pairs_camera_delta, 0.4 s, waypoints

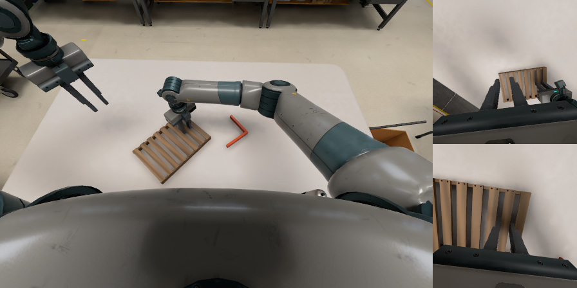R -147 -76 775, 0 42 91, 68 -66 31, 24. L -389 -133 518, 0 42 91, 68 -67 31, 28. Base. Camera 709, 0 -42 -91

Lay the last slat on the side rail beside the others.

R: position x=+0 y=+1 z=+1 rotation rx=+0.0 ry=+0.0 rz=+0.0 grip=+4 | L: position x=+0 y=+0 z=+0 | base forward=+0 left=+0 turn_left=+0.0
